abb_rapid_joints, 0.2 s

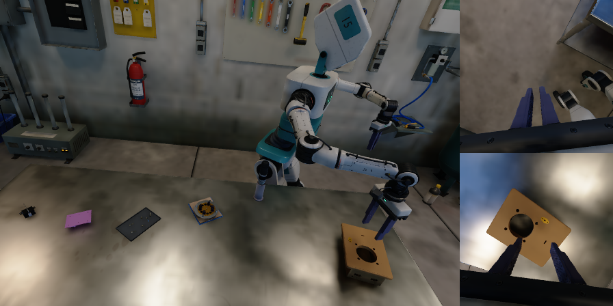R joints 74 67 -70 76 83 -94 -33, 485 -497 144, 0 1 -100, -65 76 1, 64. L joints 74 45 -76 110 80 -96 36, 432 189 127, 1 0 -100, -45 -89 0, 15. Torso joints 353. Base. Camera 279 -1338 855, -36 75 -56, 87 49 9
T_ROB_R: MoveAbsJ [74.3,66.9,-70.2,75.6,83.3,-93.7,-33.4], vmax, fine, tool0;
T_ROB_R: g_MoveTo 63.6;
T_ROB_L: MoveAbsJ [73.6,45.1,-75.7,109.7,79.6,-95.7,35.7], vmax, fine, tool0;
T_ROB_L: g_MoveTo 15.0;
Set_torso [353.4];
Set_base [0.0,0.0,0.0];

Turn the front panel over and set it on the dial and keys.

T_ROB_R: MoveAbsJ [75.1,64.5,-69.3,62.9,81.1,-93.6,-30.8], vmax, fine, tool0;
T_ROB_L: MoveAbsJ [73.5,45.0,-75.7,109.6,79.6,-95.7,35.6], vmax, fine, tool0;
Set_base [0.0,0.1,0.0];
